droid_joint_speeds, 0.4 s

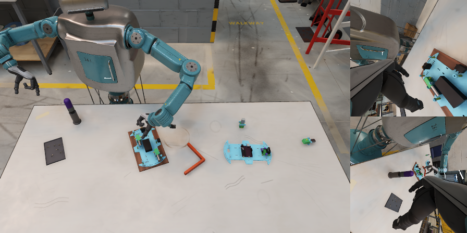R joints 26 74 -8 132 99 -72 -74, 393 -270 251, 52 0 -85, -28 95 -17, 58, tips 15 -3 124, 15 96 126, 6 43 74. L joints 42 70 -46 94 -59 84 37, 392 322 123, 32 -43 -84, 80 60 0, 50, tips 15 -2 124, 15 -91 125, 6 -44 74. Torso joints 295. Base. Camera 1089 687 1148, -62 -16 -77, -25 97 -1

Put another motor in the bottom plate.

[0.02, -0.01, -0.02, 0.01, -0.01, -0.01, 0.02, 0.40, 0.000, 0.000, 0.000, 0.000, 0.000, 0.000, 0.000, 0.000, 0.000, 0.00, 0.00, 0.00, -0.01, 0.00, 0.00, -0.01, 0.48, 0.000, 0.000, 0.000, 0.000, 0.000, 0.000, 0.000, 0.000, 0.000, 0.000, -0.006, 0.037, 0.015]
